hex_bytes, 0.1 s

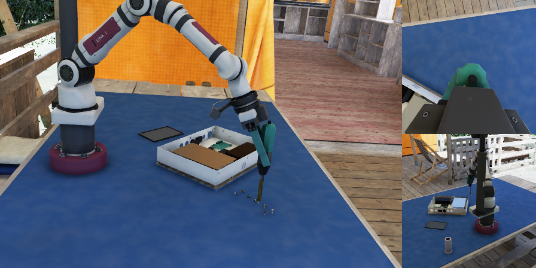R 196 407 943, 44 89 -11, -23 -1 -97, 34. Camera 557, 3 35 94, 100 -8 0

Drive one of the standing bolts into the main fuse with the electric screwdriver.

81C76076A8287FD791FE7
